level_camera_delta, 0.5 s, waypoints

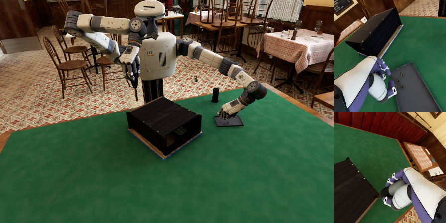R -172 368 865, 4 100 1, -50 3 -87, 25, tips 16 23 124, 24 62 125, 7 65 125, -11 44 56, -22 41 51. L 297 634 871, -4 99 14, 100 3 8, 6, tips 17 -32 106, 18 -62 108, 6 -43 74, -10 -40 66, -21 -39 60. Base. Camera 1441, -2 55 83, 100 4 0

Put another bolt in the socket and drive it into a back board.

R500499500500500500485t501524492i498491497m499487495r500500500l501500500 L496524498501508497499t500500500i500500500m500500500r500500500l500500500 B500500500
